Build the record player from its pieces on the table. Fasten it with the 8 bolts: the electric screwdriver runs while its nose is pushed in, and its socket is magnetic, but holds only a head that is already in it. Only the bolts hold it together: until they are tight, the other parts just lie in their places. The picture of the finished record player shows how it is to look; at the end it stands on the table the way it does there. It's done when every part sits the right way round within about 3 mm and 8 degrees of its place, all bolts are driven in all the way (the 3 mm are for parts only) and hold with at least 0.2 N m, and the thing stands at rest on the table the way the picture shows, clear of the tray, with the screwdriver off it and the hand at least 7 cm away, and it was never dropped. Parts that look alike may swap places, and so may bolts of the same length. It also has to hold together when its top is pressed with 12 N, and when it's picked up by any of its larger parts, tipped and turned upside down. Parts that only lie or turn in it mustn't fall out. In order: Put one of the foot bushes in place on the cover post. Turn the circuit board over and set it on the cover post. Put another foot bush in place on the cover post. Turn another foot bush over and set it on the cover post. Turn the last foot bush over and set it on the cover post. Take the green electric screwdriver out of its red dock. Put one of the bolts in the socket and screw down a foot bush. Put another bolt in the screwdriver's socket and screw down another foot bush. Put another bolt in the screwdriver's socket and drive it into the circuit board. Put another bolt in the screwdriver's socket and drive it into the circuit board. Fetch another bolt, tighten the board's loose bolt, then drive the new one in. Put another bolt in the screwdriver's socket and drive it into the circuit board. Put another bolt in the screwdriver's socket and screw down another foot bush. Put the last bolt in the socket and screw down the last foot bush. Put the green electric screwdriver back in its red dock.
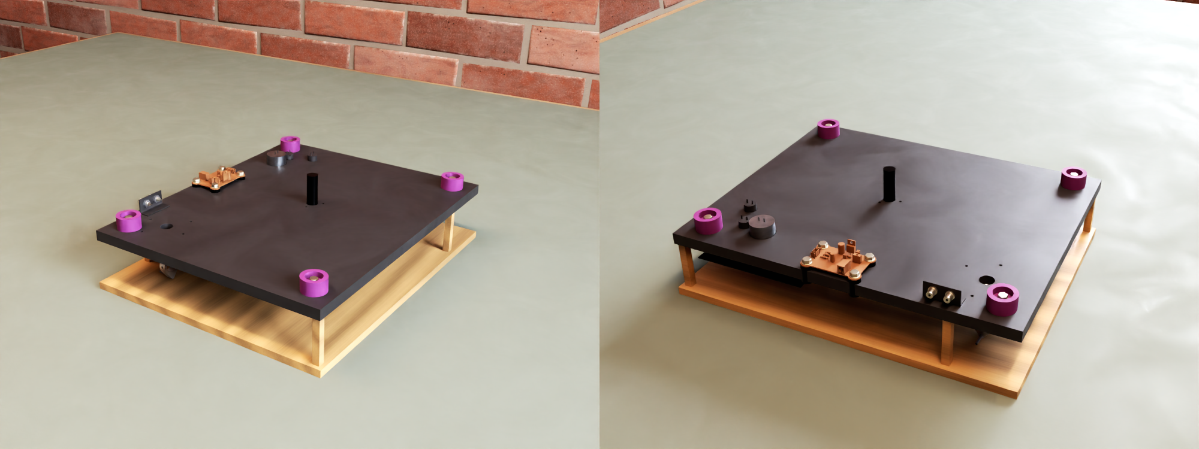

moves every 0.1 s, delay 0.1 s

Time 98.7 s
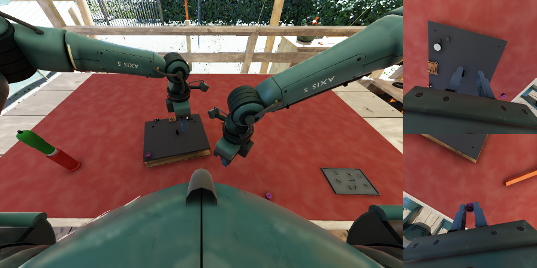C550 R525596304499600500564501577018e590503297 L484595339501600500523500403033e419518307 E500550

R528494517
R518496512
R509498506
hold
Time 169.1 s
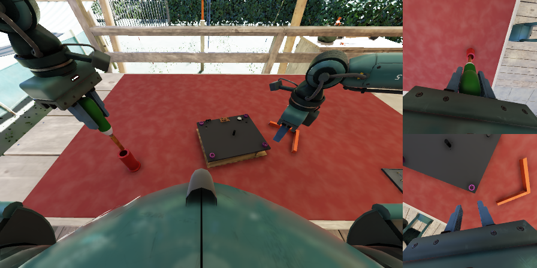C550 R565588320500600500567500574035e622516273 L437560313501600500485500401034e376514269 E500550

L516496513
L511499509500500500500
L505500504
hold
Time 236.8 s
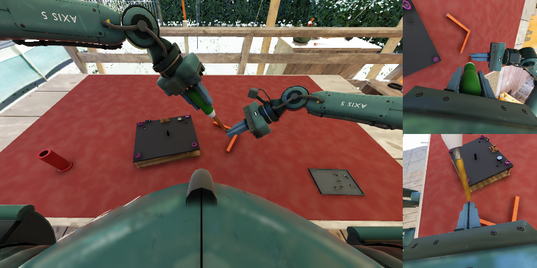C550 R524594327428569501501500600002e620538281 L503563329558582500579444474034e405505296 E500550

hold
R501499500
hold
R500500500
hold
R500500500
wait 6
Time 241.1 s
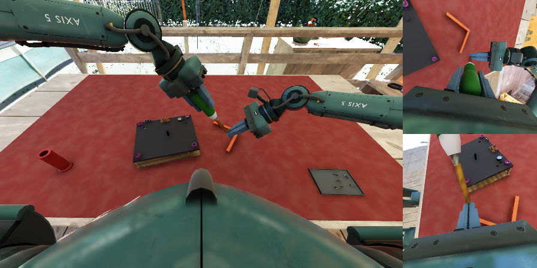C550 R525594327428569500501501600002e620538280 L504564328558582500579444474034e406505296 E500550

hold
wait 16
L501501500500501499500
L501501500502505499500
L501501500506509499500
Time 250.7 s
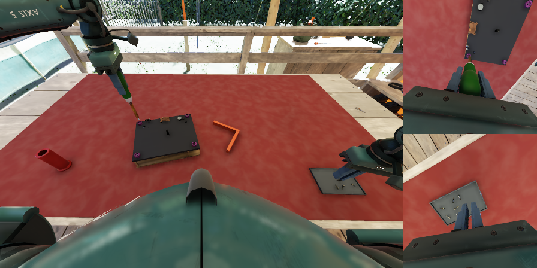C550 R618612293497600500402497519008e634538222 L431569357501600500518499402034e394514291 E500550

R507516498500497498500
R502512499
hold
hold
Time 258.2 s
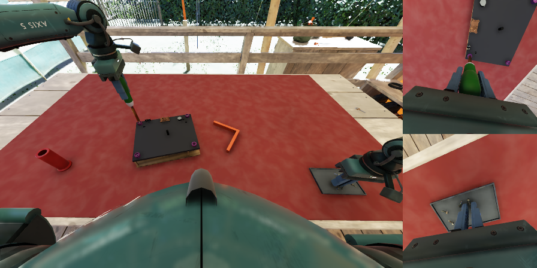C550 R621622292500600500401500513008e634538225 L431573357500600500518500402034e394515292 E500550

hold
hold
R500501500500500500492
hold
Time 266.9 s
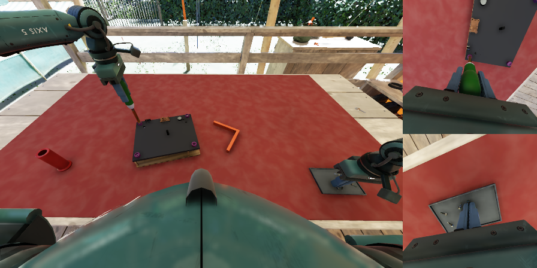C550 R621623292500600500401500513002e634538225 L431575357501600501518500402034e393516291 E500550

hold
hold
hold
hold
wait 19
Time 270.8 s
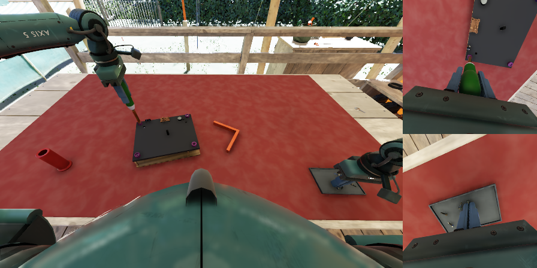C550 R621623292500600500401500513002e634538225 L431577357501600501518501402034e392517291 E500550

hold
hold
hold
L500507500
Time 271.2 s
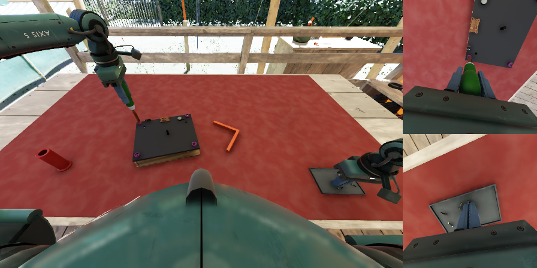C550 R621623292500600500401500513002e634538225 L431577357501600501518501402034e392517291 E500550

hold
hold
hold
hold
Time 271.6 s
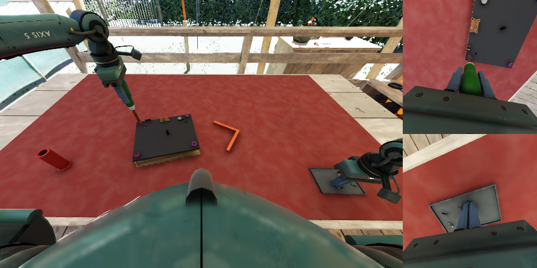C550 R621623292500600500401500513002e634538225 L431577357501600501518501402034e392517292 E500550

hold
hold
Le493533503
hold
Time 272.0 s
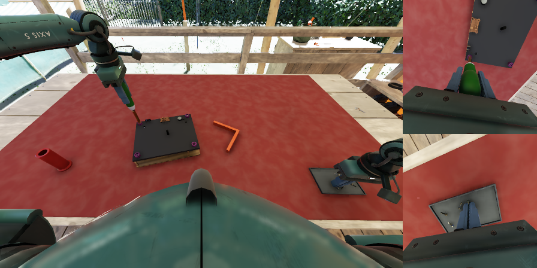C550 R621623292500600500401500513002e634538225 L431577357501600501517501402034e391521292 E500550

L498507501
hold
hold
L500507500
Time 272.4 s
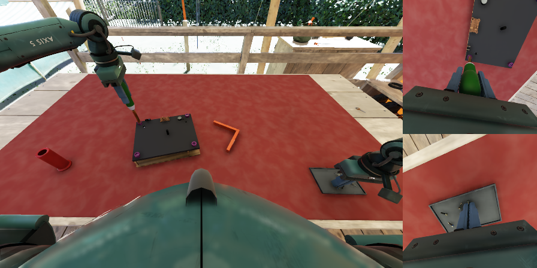C550 R621622292500600500401500513002e634538225 L431577357501600501518501402034e391525292 E500550

hold
hold
hold
hold
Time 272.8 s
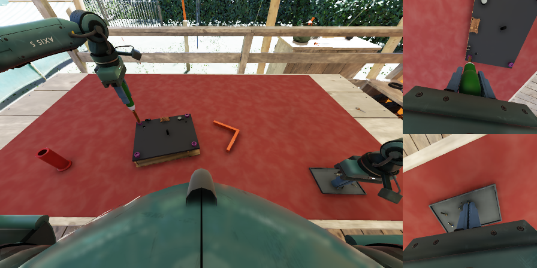C550 R621622292500600500401500513002e634538225 L431577357501600501518501402034e391525292 E500550

hold
L500507500
hold
hold
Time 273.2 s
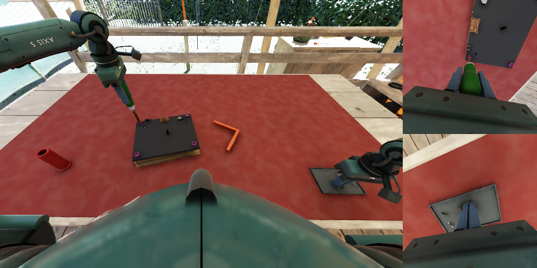C550 R621622292500600500401500513002e634538225 L431577357501600501518501402034e391525292 E500550

hold
hold
hold
L499507500
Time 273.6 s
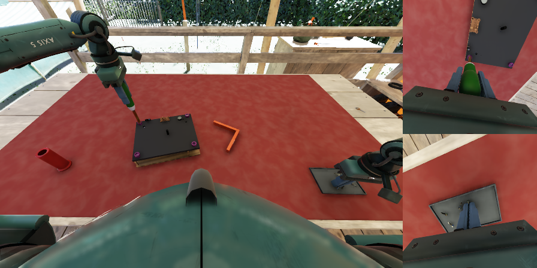C550 R621622292500600500401500513002e634538225 L431577357501600502518501402034e391525292 E500550

hold
hold
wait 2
R500499501 L500506500
R500495501 L500502500
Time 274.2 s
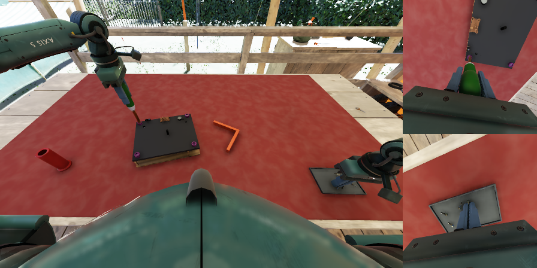C550 R621622292500600500401500513002e634538225 L431577357501600502518501402034e390525292 E500550

R500491500 L499499500500499500500
R499488499 L499499500
R499487500 L499499500500498500500
R500488500 L500500500500496500500
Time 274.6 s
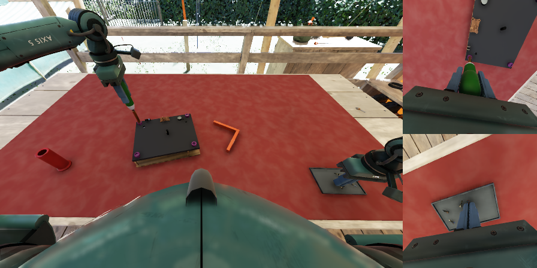C550 R620618292500600500401500513002e634537223 L431576357501600502519501402034e390525292 E500550

R501490500 L500499500500496500500
L500499500500501500500
L500499500500504500500
L500498500500502500500
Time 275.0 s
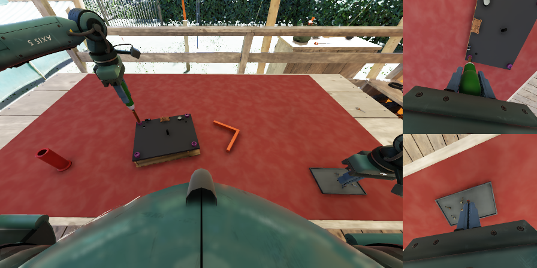C550 R621615292500600500401500513002e634537222 L431576357502600501520501402034e390525292 E500550

R500500500 L500497500500498500500
L501495500
L501493500
hold
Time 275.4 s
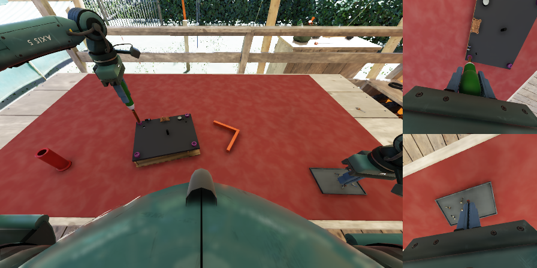C550 R621615292500600500401500513002e634537222 L431575357502600501521501402034e391524292 E500550

hold
hold
hold
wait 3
R495498502500502501500 L500495500
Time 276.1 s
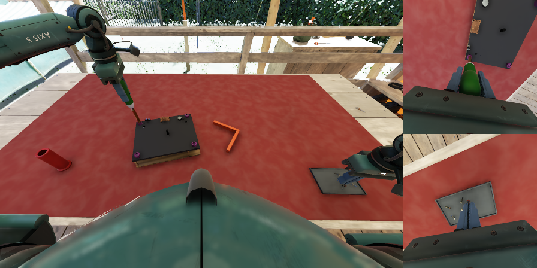C550 R621615292500600500401500513002e634537222 L431575357502600501521501402034e391524292 E500550

R487495504500505503500 L502487499
R478491508500509505500 L510481496500501498500
R470487512499513507500 L521480491500501495500
R462484515498517510500 L533480486500502492500
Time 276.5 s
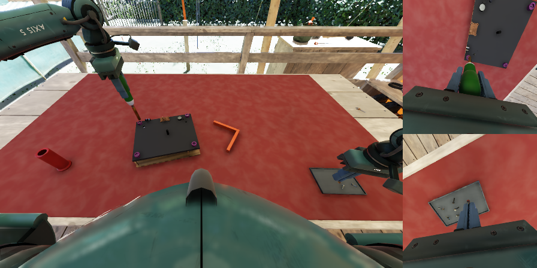C550 R612611295493600500404494526002e634538225 L435568355505600501520500402034e391522292 E500550

R455482516498519511500 L541481483500502490500
R453482517497520511500 L546483480500503488500
R453483518496520512500 L547486479500503488500e502497501
R452485518495520512500 L547489480500503488500
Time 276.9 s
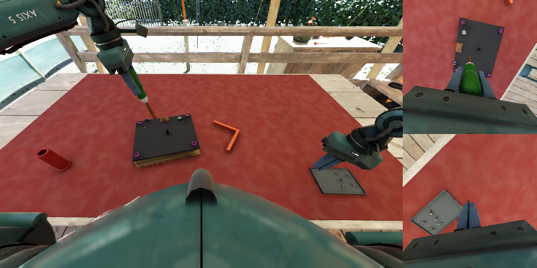C550 R593604303477597500417481552002e635538235 L454562347521598501516497401034e392521292 E500550

R452486518494520512500 L548489480500502487500
R451486518493520512500 L548490480500502487500
R451487517493520512500 L548490482500503487500
R451489517492520512500 L549491482501503487500e509500507
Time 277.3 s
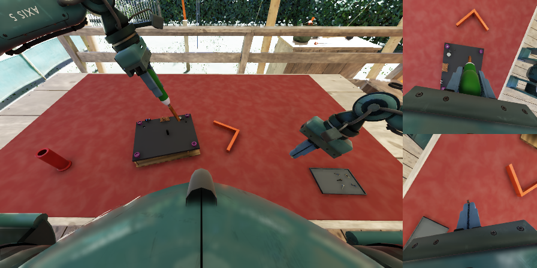C550 R572598310461592499440475576002e634539248 L474557339538592500512495401034e394522294 E500550

R451490518491520513500e493498531 L549494481501502488500
R451490519490519513500 L546497481501502488500
R449491519489519512500 L542500483501502489500
R449494519488518512500e487502535 L532505488501502492500
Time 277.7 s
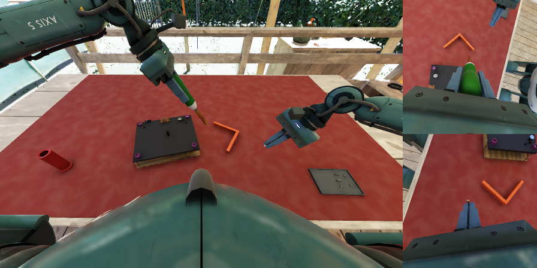C550 R550595318445583499468480593002e630541262 L494558331553585500508495400034e398523298 E500550

R450494519488517512500 L523507493500501494500
R454496517488516511500 L516509497
R458499514489514510500 L511510499
R468500511491511509500 L507507499
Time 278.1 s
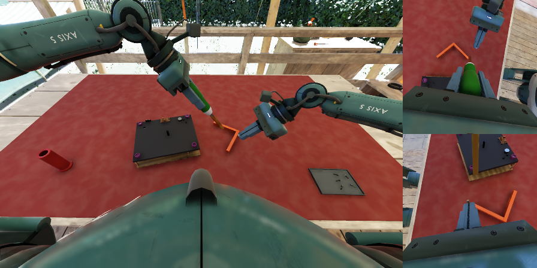C550 R531593325432573499493494600002e623542276 L502561329557582499507494400034e401525300 E500550

R478500508494508506500e491502514 L503503499
R488500505496505503500
R495500502 L499498500501500499500
hold
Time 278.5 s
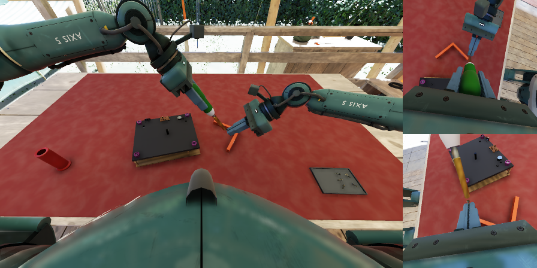C550 R524591328428569500501501600002e621541280 L502560328558582500507495400034e401525300 E500550

R501500499 L500500500
hold
hold
R500500500
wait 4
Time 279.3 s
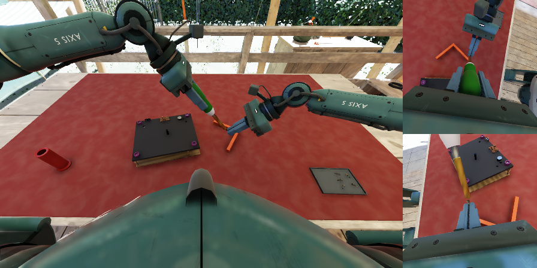C550 R524592328428569500501500600002e621541280 L502560328558582500507495400034e401525300 E500550

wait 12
L502500499
L504501499
L503502499
L502501500
L501501500
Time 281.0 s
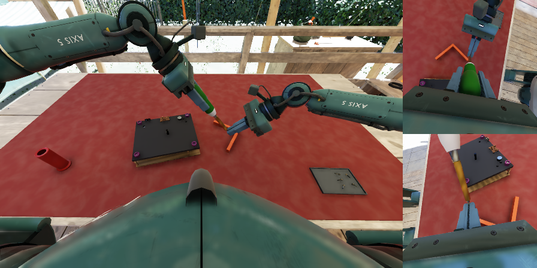C550 R524592328428569500501500600002e621541280 L504561328558582500507495400034e402525301 E500550

L501501500
L501502500
L501501500
hold
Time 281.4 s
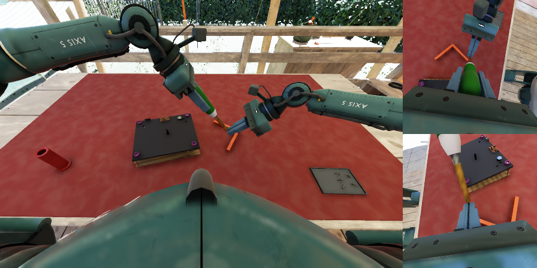C550 R524592328428570500501500600002e621541280 L504562328558581500507495400034e402526301 E500550

hold
hold
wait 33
R500500500500500501514
R500500500500500501507
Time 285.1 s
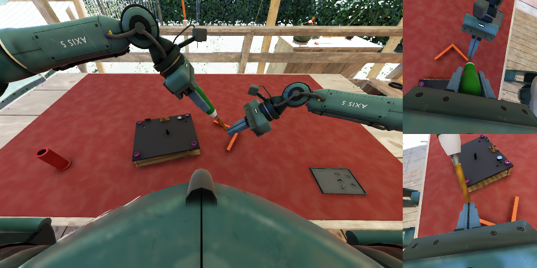C550 R524592328428569500501500600003e621541280 L504562328558582500507495400034e403526301 E500550

hold
R500500500
R501500500
R507497500
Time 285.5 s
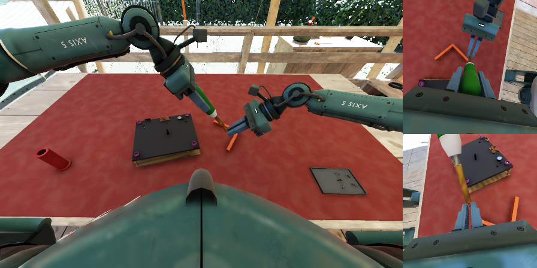C550 R524592328428569500501500600008e621541280 L504562328558582500507495400034e403526301 E500550

R515495500499501499500
R523494498494506497500 L495493500
R528496494488512495500 L489487502500500501500
R534499491482519493500 L480486510500500505500
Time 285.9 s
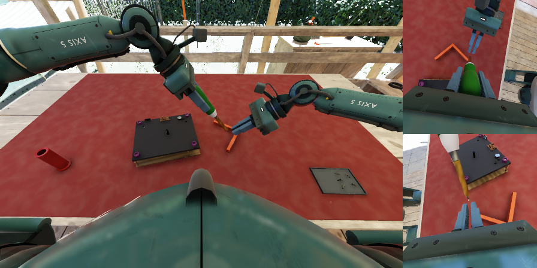C550 R532590327430571500507506600008e624540274 L503560328558582500507495400034e401525300 E500550

R538500489478525492500 L472490519500500510500
R541502487476528491500 L465497529500500515500e505485500
R541503486477529490500 L460503535500500519500
R541505486478530489500 L458508539500500520500
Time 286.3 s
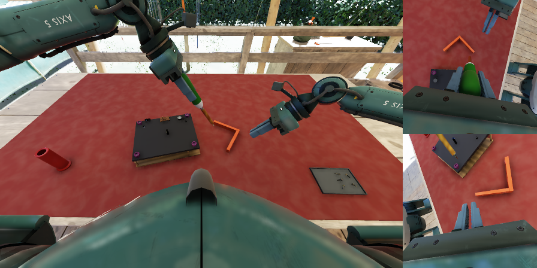C550 R548590322439579501543533584008e630537263 L490558338543590500507496400034e403520300 E500550

R541506486479531490500 L458511539500500520500
R541507485480531490500 L459513538500500520500
R541507485481532490500 L460515536501500519500
R541509485482533490500 L466516530501500516500
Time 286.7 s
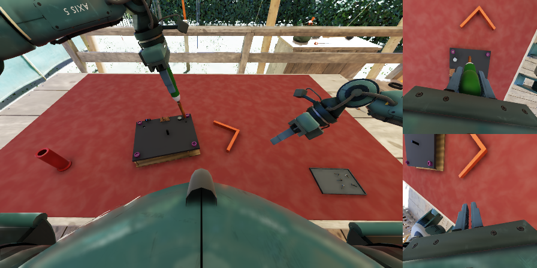C550 R565593316451587501579544543008e633537252 L473563354516599499508498400034e410518304 E500550

R540510486484534490500 L474516522501500512500
R541510486485534490500 L484516513500500507500
R541510485486534490500 L492515506500500504500
R541511486488535489500 L497509503
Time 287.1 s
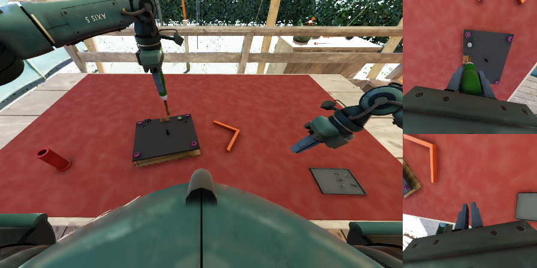C550 R583597310464593501593536489008e635538241 L463570362501600499508499400034e413520306 E500550

R540511487489535489500
R540511487490536490500 L500500500
R541512486492537490500e499505479
R541514485493537490500 Le500497499
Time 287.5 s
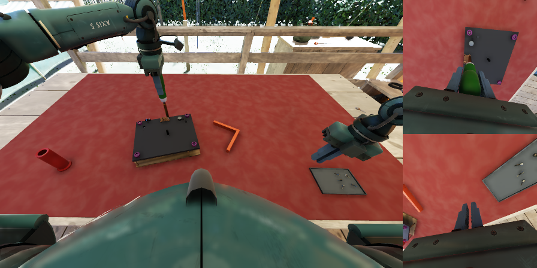C550 R600602304479598500577517439008e635539232 L463572362500600500508500400034e414520306 E500550

R540516485494536490500e498504481
R539517487496535490500
R538517488497534491500
R529516490499527493500
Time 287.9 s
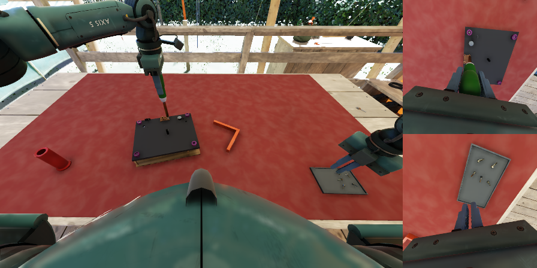C550 R617608298493600500536503407008e634539225 L463571362500600500508500400034e414519305 E500550

R519517492499518495500
R510517496500510497500
R504515499500504498500
R501509500
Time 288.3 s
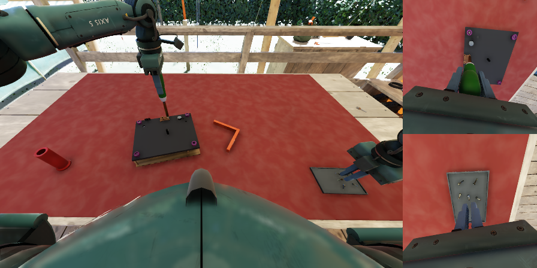C550 R624615295499600500513500401008e634539224 L463571362500600500508500400034e414519305 E500550

hold
hold
hold
hold
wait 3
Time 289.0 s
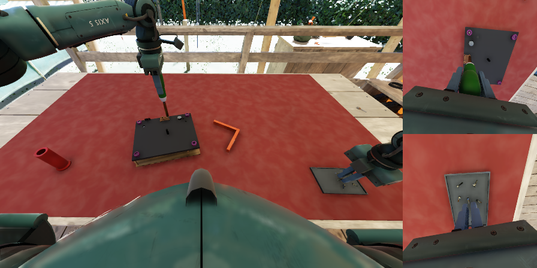C550 R624616295500600500513500401008e634539224 L463571362500600500508500400034e414519305 E500550

hold
hold
hold
hold
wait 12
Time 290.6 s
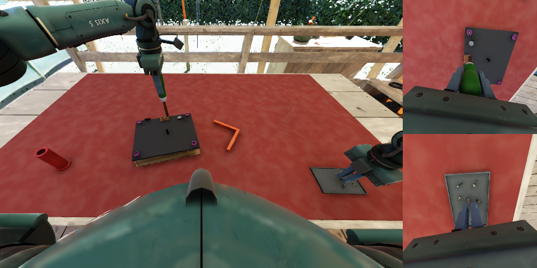C550 R624616295500600500513500401008e634539224 L463571362500600500508500400034e414519305 E500550

hold
hold
hold
hold
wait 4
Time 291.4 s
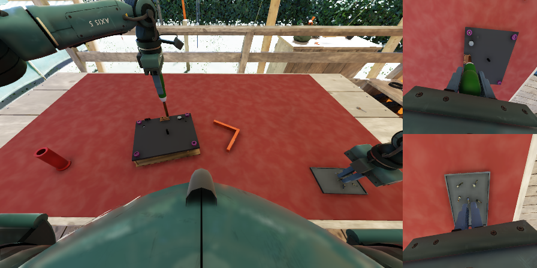C550 R624616295500600500513500401008e634539224 L463571362500600500508500400034e414519305 E500550

hold
hold
hold
hold
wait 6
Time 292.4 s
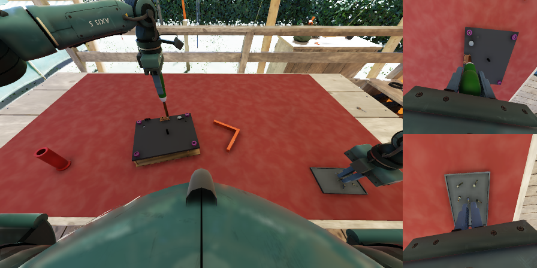C550 R624616295500600500513500401008e634539224 L463571362500600500508500400034e414519305 E500550

hold
hold
hold
hold
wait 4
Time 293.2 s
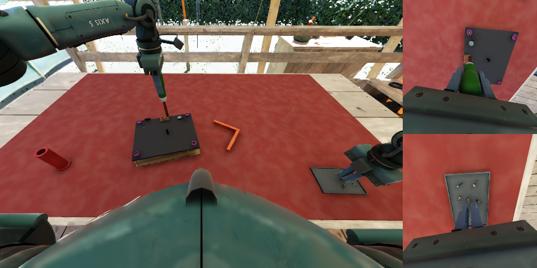C550 R624616295500600500513500401008e634539224 L463571362500600500508500400034e414519305 E500550

hold
hold
hold
hold
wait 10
